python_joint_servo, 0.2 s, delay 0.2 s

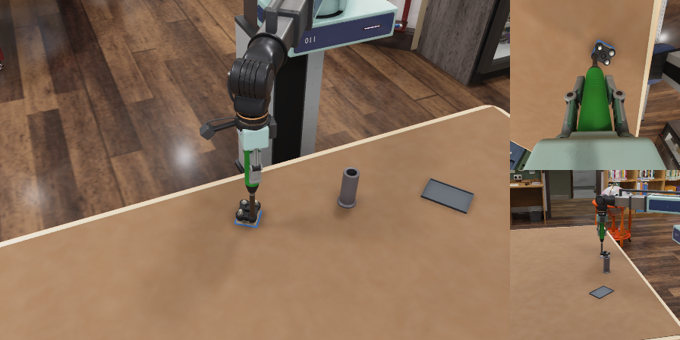R joints 41 88 81 81 1 -88 59, 524 -403 170, 0 0 -100, -98 17 0, 33. Torso joints 685. Base. Camera 1270 -720 879, -69 30 -66, 40 92 0
arm.servo_j([0.708, 1.542, 0.081, 0.081, 0.011, -1.535, 1.038])
arm.gripper.move(0.033)
torso.move(0.685)
base.move(0.000, 0.000, 0.000)

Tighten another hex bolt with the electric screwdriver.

arm.servo_j([0.708, 1.537, 0.081, 0.081, 0.011, -1.534, 1.039])
arm.gripper.move(0.023)
